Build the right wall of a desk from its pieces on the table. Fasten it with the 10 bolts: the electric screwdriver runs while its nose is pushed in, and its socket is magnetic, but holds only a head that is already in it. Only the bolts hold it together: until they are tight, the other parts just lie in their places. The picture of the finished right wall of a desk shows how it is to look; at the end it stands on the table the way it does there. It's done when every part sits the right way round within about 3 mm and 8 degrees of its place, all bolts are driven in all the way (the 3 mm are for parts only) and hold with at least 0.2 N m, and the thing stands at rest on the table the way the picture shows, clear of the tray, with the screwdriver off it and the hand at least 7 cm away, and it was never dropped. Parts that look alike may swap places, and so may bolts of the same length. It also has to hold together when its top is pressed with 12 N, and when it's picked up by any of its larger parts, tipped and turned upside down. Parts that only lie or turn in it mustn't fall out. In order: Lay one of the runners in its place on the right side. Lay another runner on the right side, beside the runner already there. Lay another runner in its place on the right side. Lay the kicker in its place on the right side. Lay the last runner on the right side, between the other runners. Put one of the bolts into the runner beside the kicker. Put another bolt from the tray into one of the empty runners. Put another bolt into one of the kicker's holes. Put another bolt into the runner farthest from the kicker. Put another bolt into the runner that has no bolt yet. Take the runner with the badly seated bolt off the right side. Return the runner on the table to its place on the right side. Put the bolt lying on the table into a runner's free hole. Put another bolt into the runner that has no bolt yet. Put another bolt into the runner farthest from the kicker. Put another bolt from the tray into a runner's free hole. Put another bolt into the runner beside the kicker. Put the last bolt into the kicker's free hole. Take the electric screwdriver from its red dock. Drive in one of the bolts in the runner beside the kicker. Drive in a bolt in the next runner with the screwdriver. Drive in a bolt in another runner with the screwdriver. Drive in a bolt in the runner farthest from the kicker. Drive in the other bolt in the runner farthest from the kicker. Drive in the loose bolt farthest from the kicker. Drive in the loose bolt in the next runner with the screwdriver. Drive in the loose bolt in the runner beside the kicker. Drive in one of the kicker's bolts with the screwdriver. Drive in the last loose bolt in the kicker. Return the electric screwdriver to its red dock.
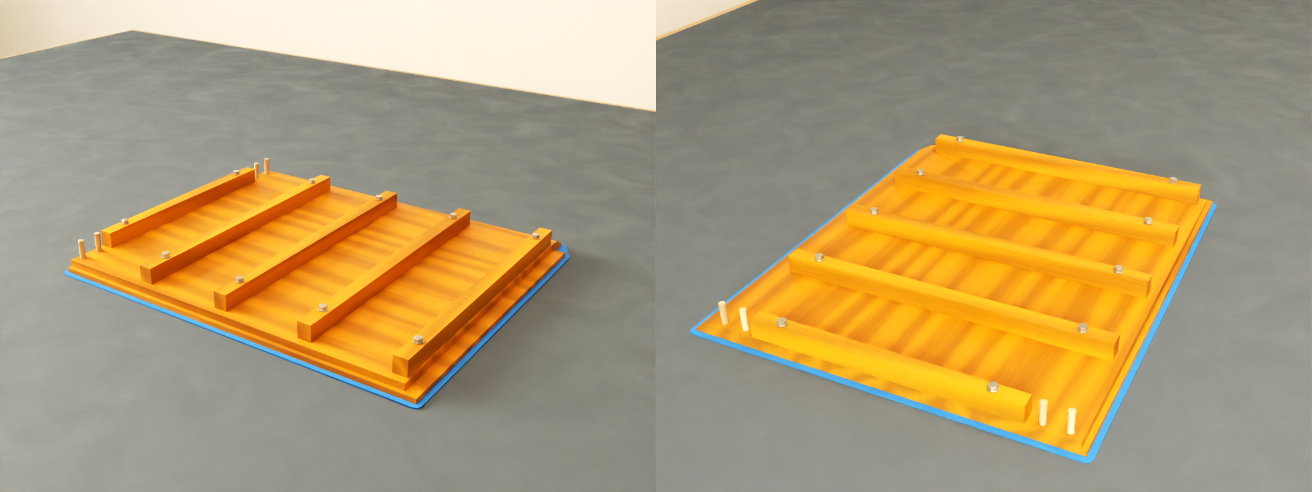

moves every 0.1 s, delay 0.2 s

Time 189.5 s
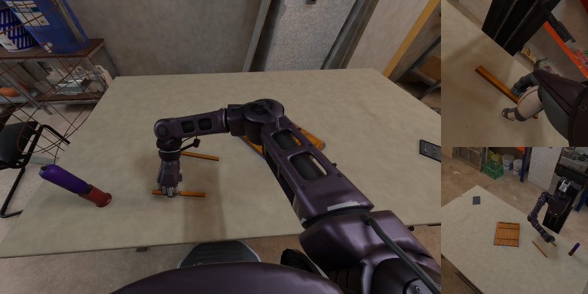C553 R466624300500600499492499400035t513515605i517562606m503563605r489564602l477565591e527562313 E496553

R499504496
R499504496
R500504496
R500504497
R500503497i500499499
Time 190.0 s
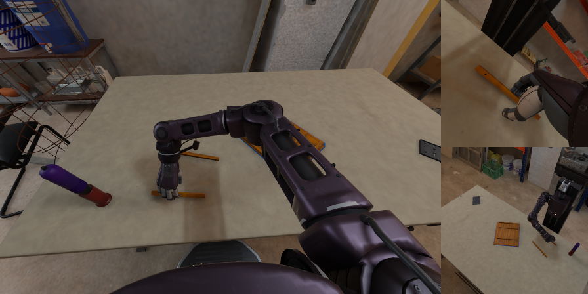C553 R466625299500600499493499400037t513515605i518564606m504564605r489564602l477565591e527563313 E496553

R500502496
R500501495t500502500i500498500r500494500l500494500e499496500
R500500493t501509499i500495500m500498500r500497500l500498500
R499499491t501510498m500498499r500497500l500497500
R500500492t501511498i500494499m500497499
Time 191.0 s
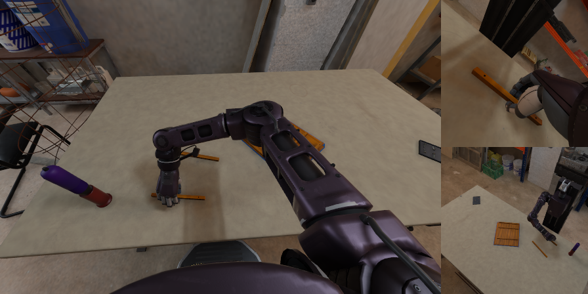C553 R466627294500600500493500400014t514530602i517555604m504559604r489560602l477562591e527563313 E496553

hold
hold
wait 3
R499500498
R499500497
R499500496
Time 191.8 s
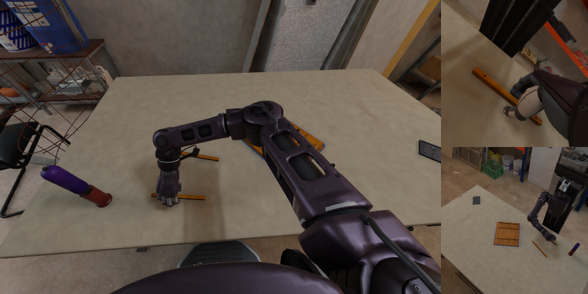C553 R466627294500600499493499400027t512520604i518559605m503559605r489560602l477562591e527563313 E496553

hold
R499499498
Rt500501500i500498500m500499500r500498500l500499500
Rt500505500i500494500m500495500r500494500l500495500
R500500499
Ri500494500m500495500r500494500l500495500
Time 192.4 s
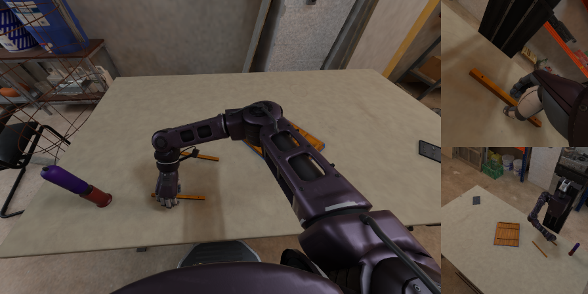C553 R466627293500600499493499400026t512520604i518558606m503559605r489559602l477561591e527563313 E496553

Rt500504500i500494500m500495500r500494500l500495500
Ri500494500m500495500r500494500l500495500
Rt500504500i500494500m500495500r500494500l500495500
Rt500504500i500494500m500495500r500494500l500495500
Rt500504500i500498500m500495500r500494500l500495500
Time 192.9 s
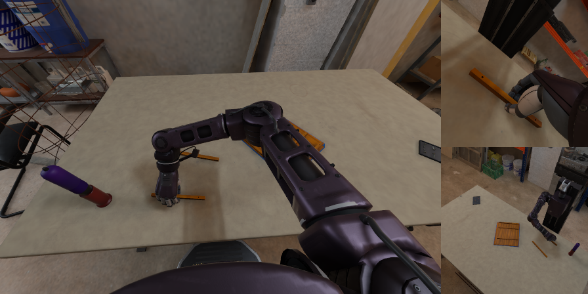C553 R466627293500600499493499400011t513526604i518549606m504551605r489550602l477553591e527563313 E496553

R500498499t500499500i500499499m500495500r500499499l500495500
R500495500t500502500i500497499m500499500r500498499l500494500
R500489499t500506498i500494498m500500499r500498499l500493500
R501484499t500507498r500499500e501485502
R501480499t500507498i500495499m500499499e500477502
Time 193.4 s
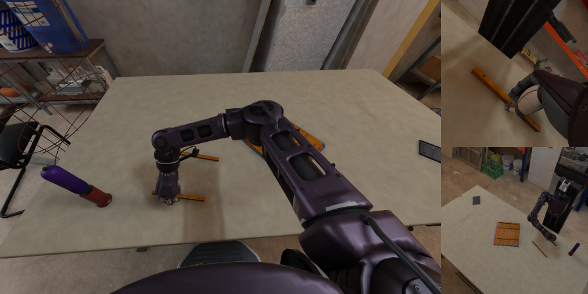C553 R466625293500600499493499400008t513526605i518546606m503546606r489545602l476545592e528562313 E496553

R500478499
R500481499
R500487499
R499493499e499492500
Rr501499499
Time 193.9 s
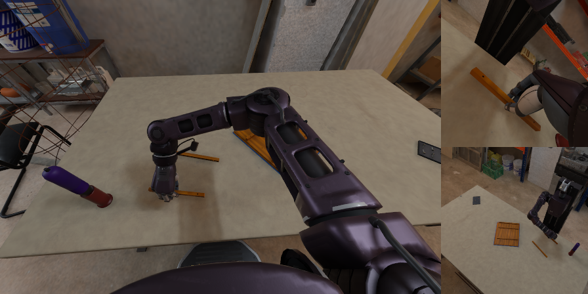C553 R466616293500600500493500400007t513526605i518546606m503546605r489545602l476541592e528555314 E496553

hold
R500500499
hold
Rr499500500
hold
